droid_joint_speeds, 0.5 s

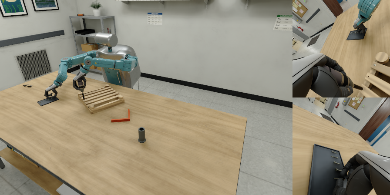R joints 105 31 -93 79 43 -83 105, 734 -244 1, 18 3 -98, 65 -75 10, 0, tips 18 36 106, 18 58 108, 6 44 74. L joints 123 29 -87 75 95 -70 4, 673 115 164, -4 8 -100, -73 68 9, 25, tips 20 -27 123, 23 -68 124, 6 -67 124. Torso joints 105. Base. Camera 1487 1180 761, -75 -45 -49, -50 87 -2

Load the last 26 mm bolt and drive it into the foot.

[-0.01, -0.01, 0.00, -0.02, -0.01, 0.01, 0.00, 0.95, 0.000, -0.008, 0.003, 0.000, 0.000, 0.000, 0.000, 0.000, 0.000, 0.00, 0.00, 0.00, 0.00, 0.00, 0.00, 0.00, 0.90, 0.000, 0.000, 0.000, 0.000, 0.000, 0.000, 0.000, 0.000, 0.000, 0.000, 0.000, 0.000, 0.000]
